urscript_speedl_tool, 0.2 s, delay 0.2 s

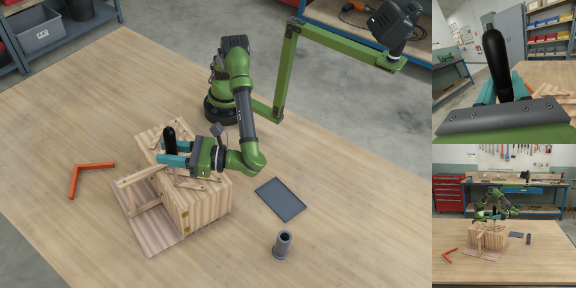R -132 675 556, -99 0 15, 15 0 99, 34. Camera 1745, 0 76 65, 100 0 0

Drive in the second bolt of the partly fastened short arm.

speedl(in_tool([0.000, 0.000, 0.000, 0.00, 0.00, 0.00]), a=5)
rq_move(254)
